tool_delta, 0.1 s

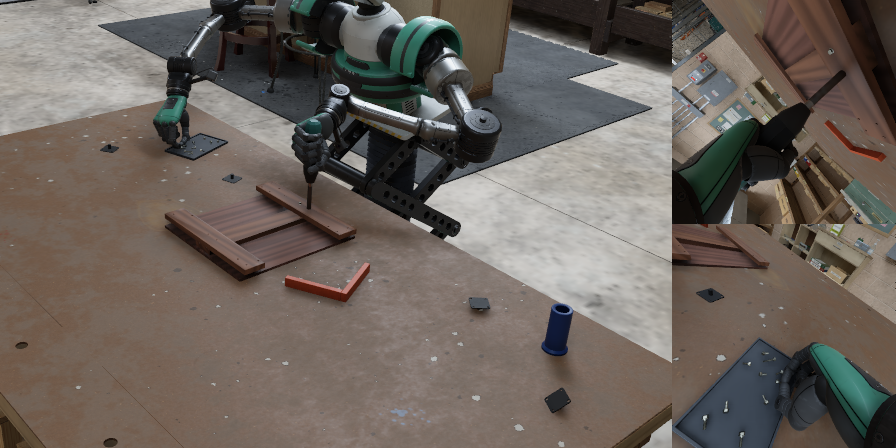R -358 956 2199, 21 97 -9, -40 0 -92, 0, tips 18 40 105, 20 53 107, 7 45 64, -10 43 57, -21 41 52. L 7 785 1758, 30 14 -94, 93 -25 26, 0, tips 37 -65 102, 20 -35 73, 5 -33 72, -9 -28 69, -21 -27 68. Base. Camera 1714, 2 47 88, 100 -5 0

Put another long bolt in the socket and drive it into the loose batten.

R500500501501500500500t500502499i500497499m500499500r500500500l501500500 L502498500500501501500t497493496i502492480m500491482r499487479l498489479 B500500500
